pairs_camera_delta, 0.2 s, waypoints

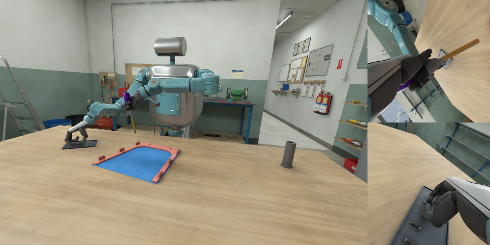R -564 124 875, 3 100 -4, -95 2 -31, 0, tips 18 37 107, 19 57 108, 7 44 74. L -322 -61 839, -58 55 -60, 67 -9 -74, 0, tips 65 -96 79, 21 -30 76, 5 -27 63. Base. Camera 353, 4 -97 -24

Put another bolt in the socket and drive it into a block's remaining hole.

R: position x=+0 y=+3 z=+0 thumb thumb_x=+0 thumb_y=+0 thumb_z=-1 index index_x=+0 index_y=-1 index_z=+0 middle middle_x=-1 middle_y=+0 middle_z=+0 | L: position x=+0 y=-1 z=+0 rotation rx=+0.2 ry=+0.1 rz=-0.2 grip=+1 thumb thumb_x=+0 thumb_y=+1 thumb_z=+1 index index_x=+1 index_y=+0 index_z=-9 middle middle_x=+0 middle_y=-6 middle_z=-5
